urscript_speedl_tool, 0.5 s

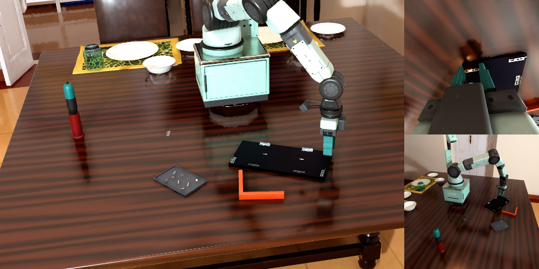R 352 908 1485, 0 100 0, -36 0 -93, 35. Camera 947, -3 49 87, 100 6 0

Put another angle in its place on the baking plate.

speedl(in_tool([0.001, -0.001, 0.014, 0.00, 0.00, 0.00]), a=5)
rq_move(182)
